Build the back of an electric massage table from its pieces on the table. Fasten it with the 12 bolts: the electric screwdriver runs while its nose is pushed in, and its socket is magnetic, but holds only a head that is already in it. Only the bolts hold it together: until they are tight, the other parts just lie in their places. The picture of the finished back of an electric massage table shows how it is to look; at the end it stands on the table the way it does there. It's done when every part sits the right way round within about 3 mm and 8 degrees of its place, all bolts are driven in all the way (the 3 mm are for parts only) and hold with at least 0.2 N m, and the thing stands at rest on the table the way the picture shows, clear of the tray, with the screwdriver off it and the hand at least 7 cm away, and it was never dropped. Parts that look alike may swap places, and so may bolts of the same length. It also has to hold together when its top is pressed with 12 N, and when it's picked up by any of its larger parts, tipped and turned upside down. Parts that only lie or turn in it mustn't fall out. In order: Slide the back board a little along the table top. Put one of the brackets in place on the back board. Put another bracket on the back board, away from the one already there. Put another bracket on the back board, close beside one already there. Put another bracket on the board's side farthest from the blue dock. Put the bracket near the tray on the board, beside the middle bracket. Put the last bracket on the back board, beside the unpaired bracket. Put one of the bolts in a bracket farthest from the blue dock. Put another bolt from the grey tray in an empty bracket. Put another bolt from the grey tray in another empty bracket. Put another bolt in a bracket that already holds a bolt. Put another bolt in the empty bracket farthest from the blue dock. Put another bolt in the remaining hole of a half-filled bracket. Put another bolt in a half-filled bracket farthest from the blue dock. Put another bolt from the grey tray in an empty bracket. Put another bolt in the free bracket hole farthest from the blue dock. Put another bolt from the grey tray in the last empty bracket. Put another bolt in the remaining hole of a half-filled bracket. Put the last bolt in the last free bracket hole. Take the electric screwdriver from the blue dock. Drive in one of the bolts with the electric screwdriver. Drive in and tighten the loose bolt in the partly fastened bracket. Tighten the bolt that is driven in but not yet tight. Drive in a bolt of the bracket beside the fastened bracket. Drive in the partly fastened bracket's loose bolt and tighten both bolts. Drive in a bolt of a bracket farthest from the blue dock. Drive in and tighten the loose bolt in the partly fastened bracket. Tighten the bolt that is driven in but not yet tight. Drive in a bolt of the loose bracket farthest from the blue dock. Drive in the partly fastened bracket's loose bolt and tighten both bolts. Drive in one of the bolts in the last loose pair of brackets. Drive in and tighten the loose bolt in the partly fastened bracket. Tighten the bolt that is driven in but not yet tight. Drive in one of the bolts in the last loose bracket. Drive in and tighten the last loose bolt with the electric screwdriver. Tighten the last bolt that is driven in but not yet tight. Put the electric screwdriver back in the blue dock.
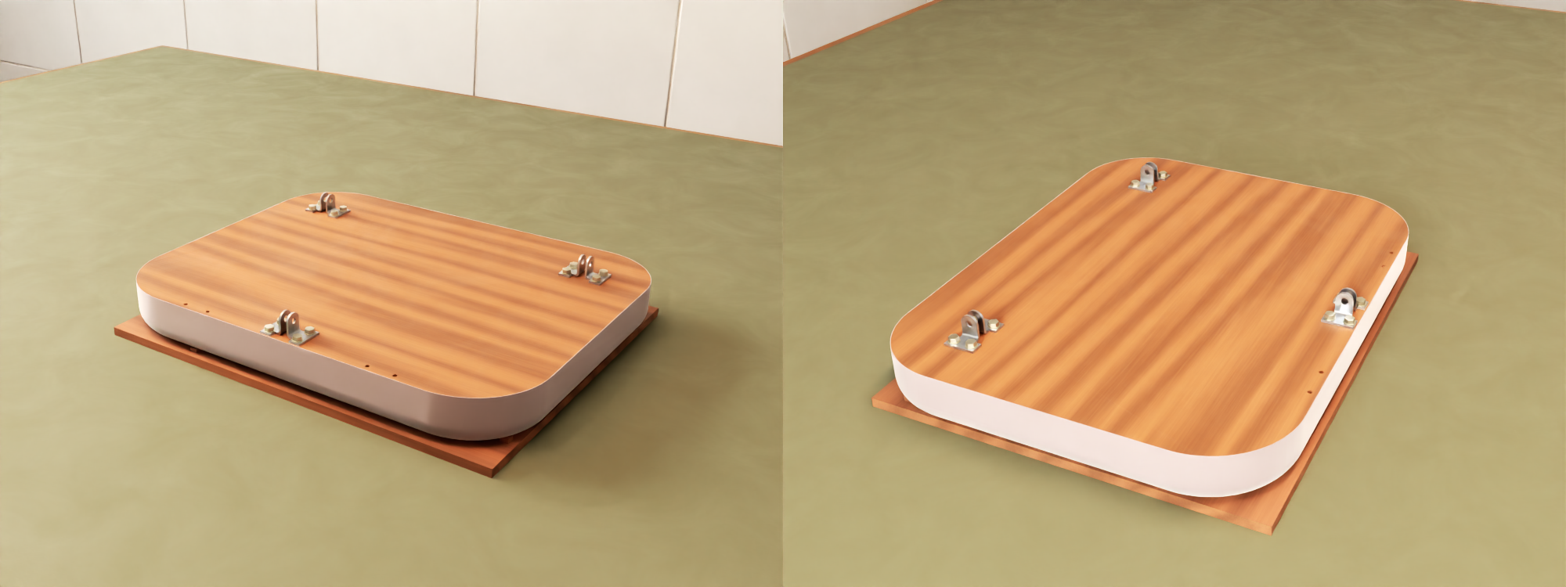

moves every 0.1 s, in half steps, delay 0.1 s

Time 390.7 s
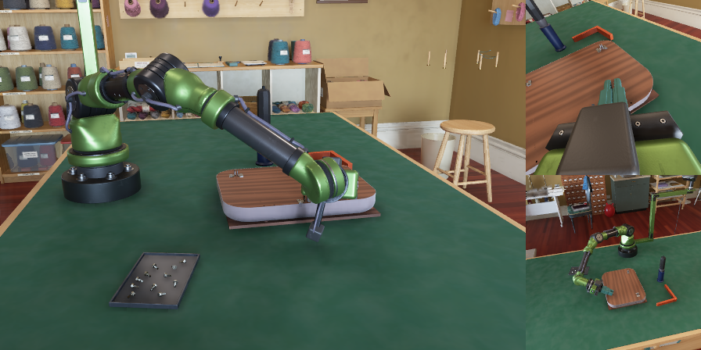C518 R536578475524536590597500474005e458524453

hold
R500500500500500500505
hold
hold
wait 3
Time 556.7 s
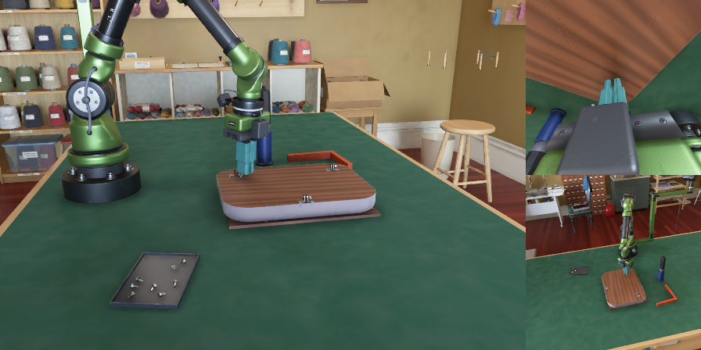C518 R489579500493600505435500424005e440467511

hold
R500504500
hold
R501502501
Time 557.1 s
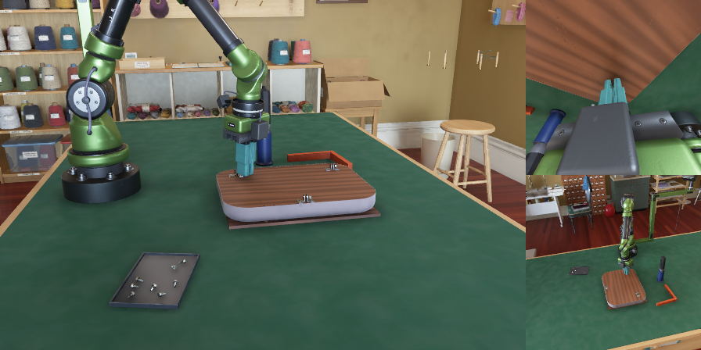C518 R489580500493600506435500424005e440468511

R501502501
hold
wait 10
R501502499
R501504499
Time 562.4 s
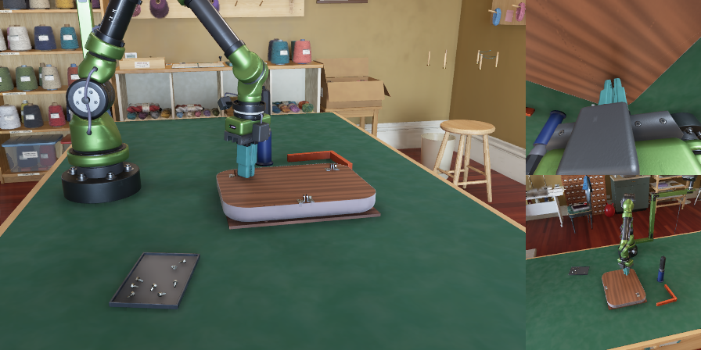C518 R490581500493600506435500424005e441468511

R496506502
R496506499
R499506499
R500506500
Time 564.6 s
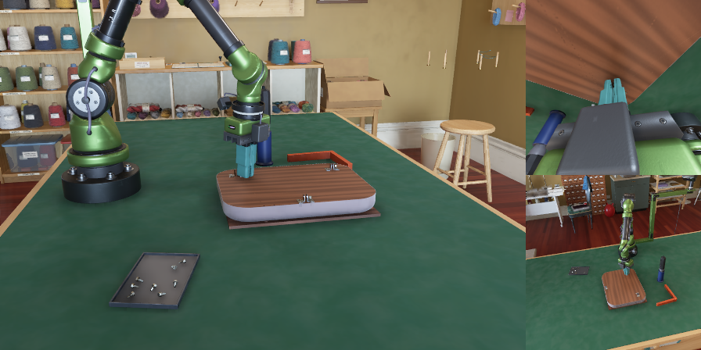C518 R489581501493600506435500424005e441468511

hold
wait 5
R499502501500500500509
hold
hold
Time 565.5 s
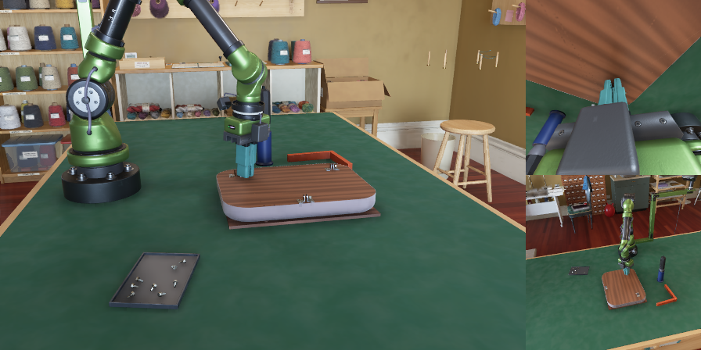C518 R489581501494600506435500424005e441468511

hold
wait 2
R499502501500500500514
R499502501500500500506
R500500500500500500497
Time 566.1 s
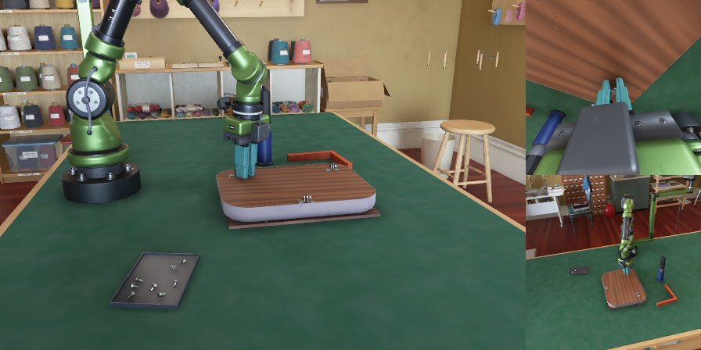C518 R489581501494600505435500424019e441468511

hold
hold
R500500500500500500497
hold
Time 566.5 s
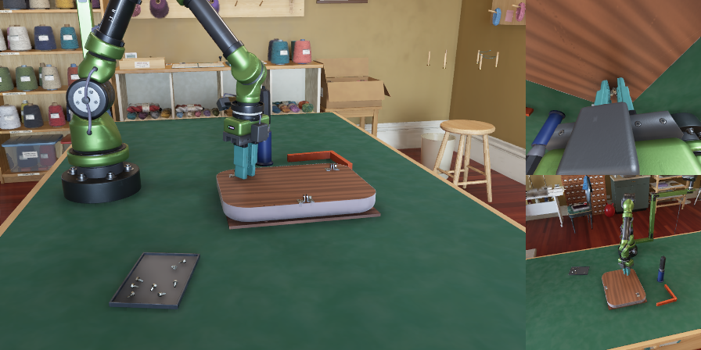C518 R489581501494600505435500424016e441468511

hold
R500500500500500500509
hold
R500498500500500500497
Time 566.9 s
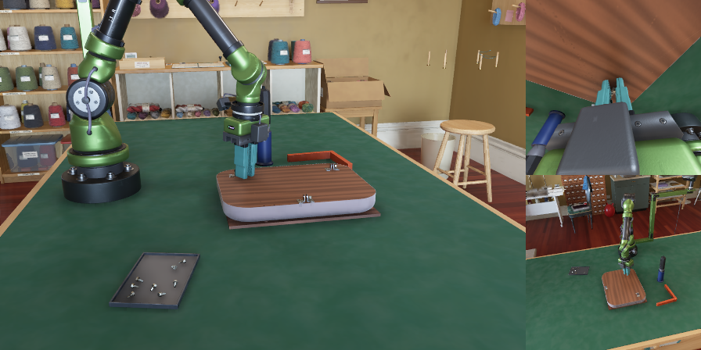C518 R489581501494600505435500424014e441468511

hold
hold
hold
hold
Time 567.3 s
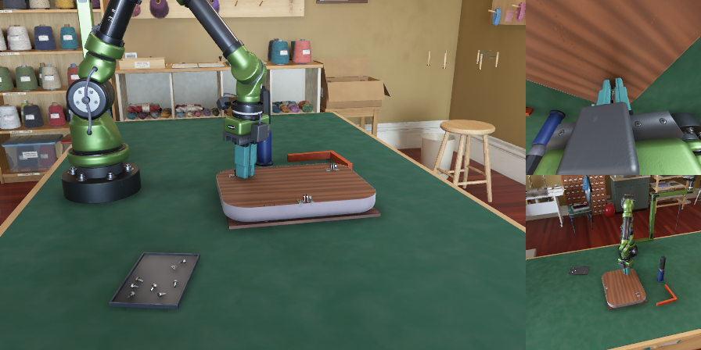C518 R489581501494600505435500424010e441468511

hold
hold
R500500500500500500505
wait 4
R500500500500500500497
hold
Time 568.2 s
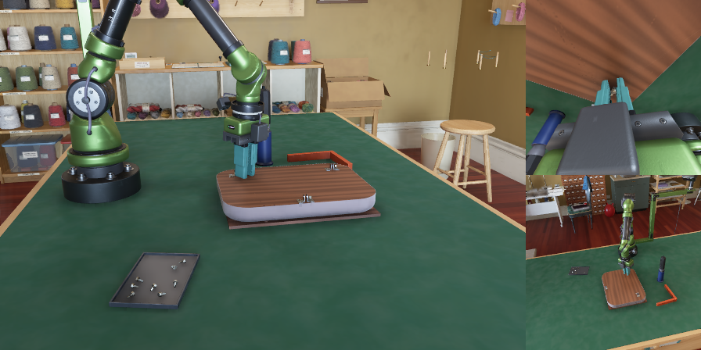C518 R489581501494600505435500424015e441468511

hold
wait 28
R500498500
R500488500
R500476497500500500497
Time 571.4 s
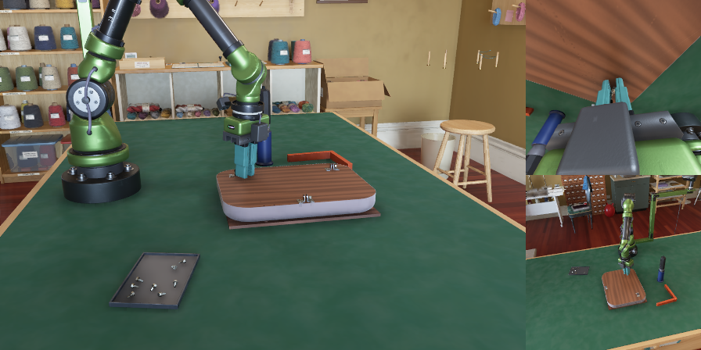C518 R489581501493600506435500424012e440467511

R504466490499502499509
R506462478497508497500
R506464452494522495500
R506468422491538492500
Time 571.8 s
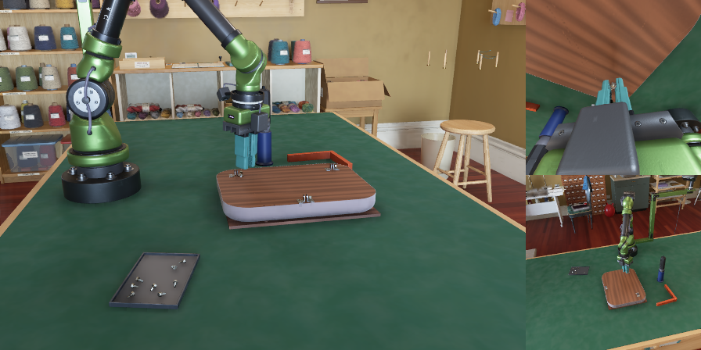C518 R490573497495600504432500427011e435465510

R502474405491548492497
R496480400490552493500
R488486397488554495500
R482490398488552495500
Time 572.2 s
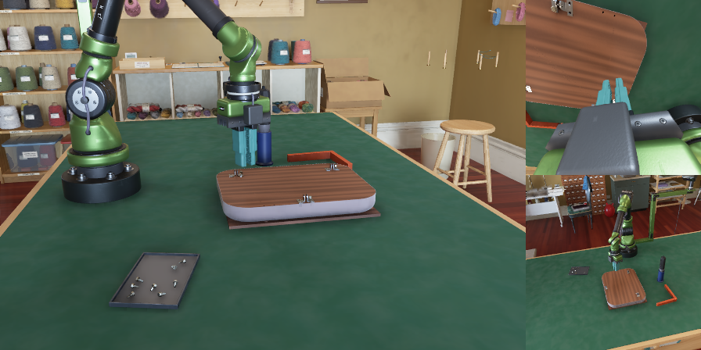C518 R490568477501600498411500455010e433465507

R476496398487550496504
R472500397489548498500
R470502395489546498500
R470502395487544499500
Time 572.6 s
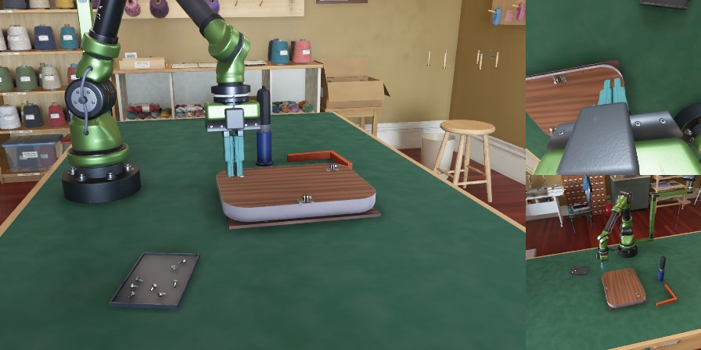C518 R484567455501599489400500491009e437466503

R468504398489542501500
R464506403489538501500
R458508406487534502500
R457510407489532503500
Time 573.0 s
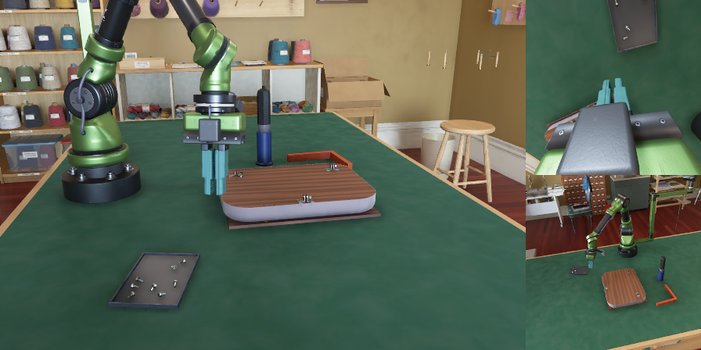C518 R477569433496598481402500521009e444470498

R458516406489526503500
R460520404489518503500
R461528411489508503500
R462534420490502502500
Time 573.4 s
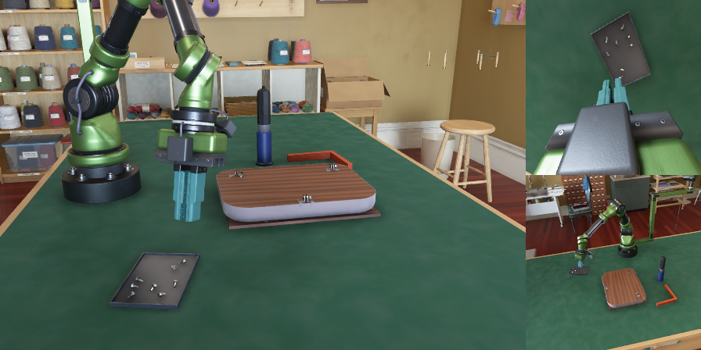C518 R468572413490596475407500537009e451477488

R463536434493500502500
R465534449494500503500
R474532466
R481530480497500500500
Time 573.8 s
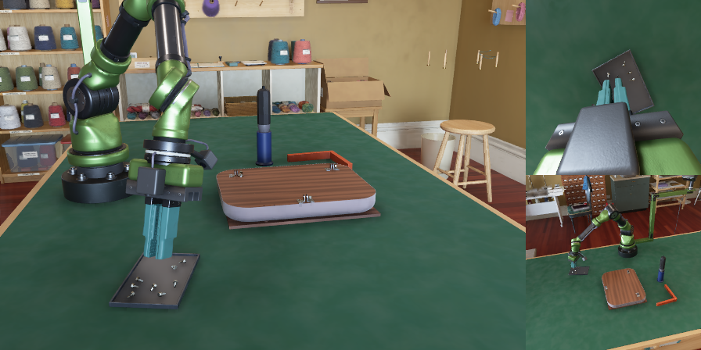C518 R460580400487595471407499538009e452483479

R487526491
R491522498
hold
R497504500
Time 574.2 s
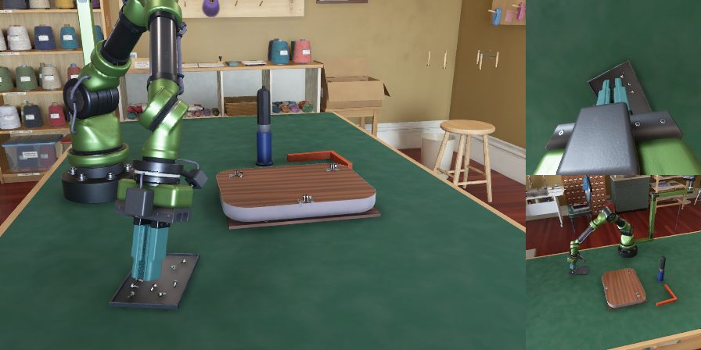C518 R458585398487595470407500538009e453484477

R500500500
hold
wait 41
R500504500
R500510500
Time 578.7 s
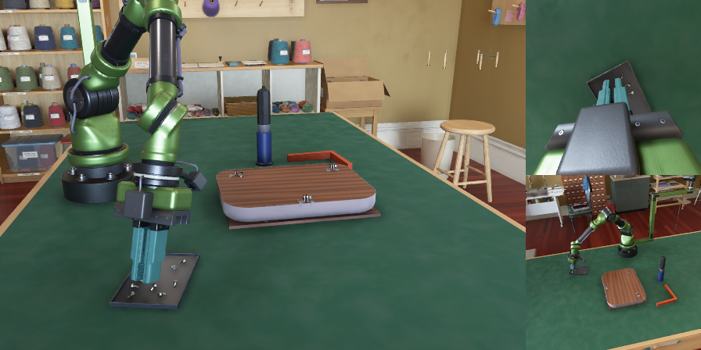C518 R458585398488595470407500538009e453484477

R500512503
R500510503
R501510501
R501510501
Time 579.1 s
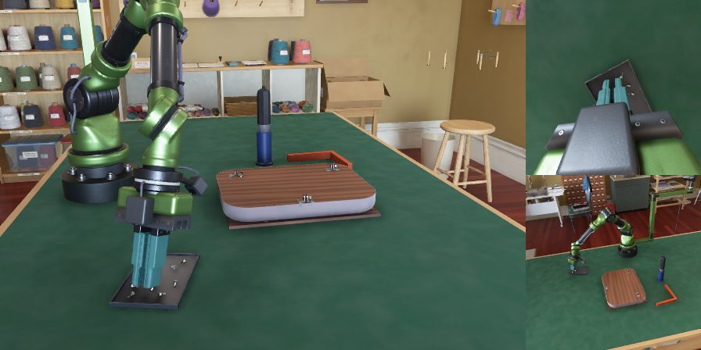C518 R458588399487595470407500538009e454485476

R501510501
R501508501
R500506500
R500504500
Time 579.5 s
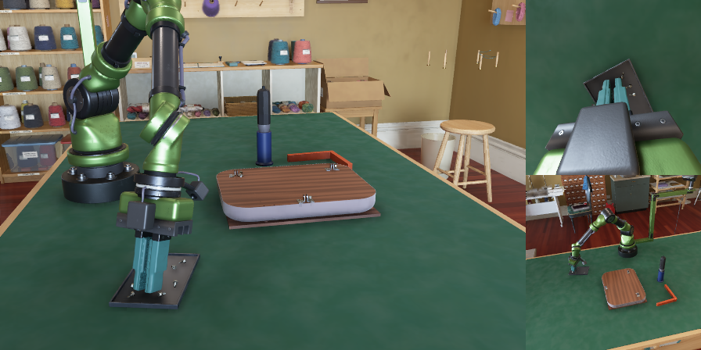C518 R458590399488594470407500538009e454486476

R500504500
hold
hold
R500502500
R500502500500500500497
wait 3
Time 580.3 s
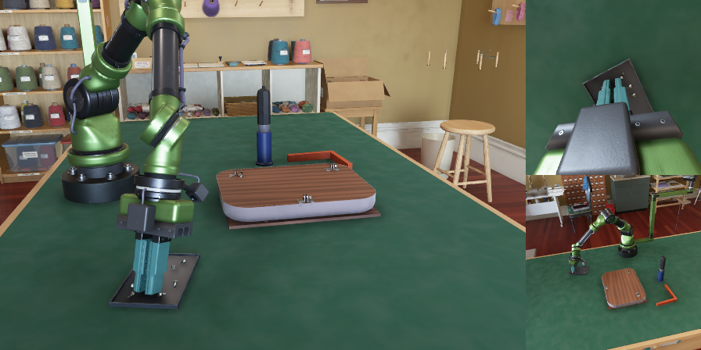C518 R458590399488595470407500538009e454486475

hold
R499502501500500500497
hold
hold
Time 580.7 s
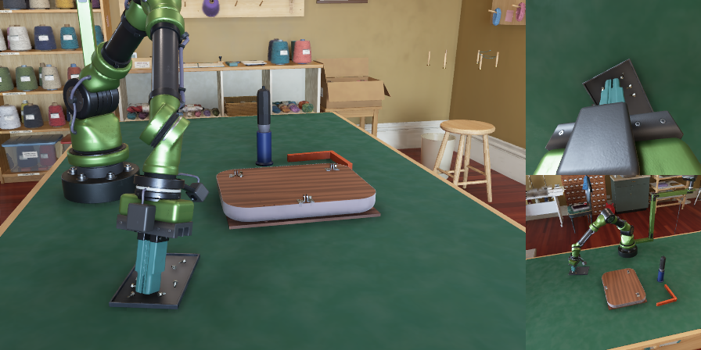C518 R458590399488594470407500538001e454486475

hold
hold
R500502500500500500505
hold
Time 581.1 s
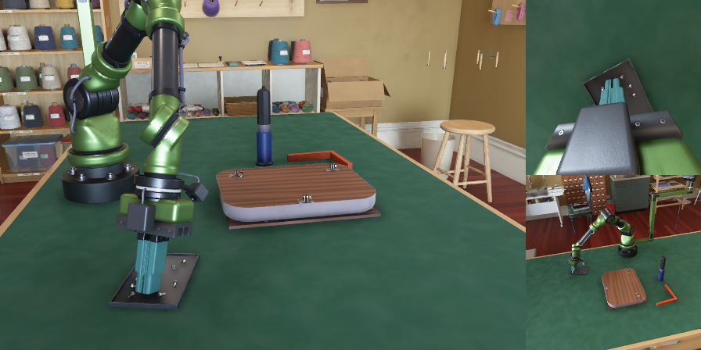C518 R458590399488594470407500538002e454486475

hold
R500502500500500500505
hold
hold
hold
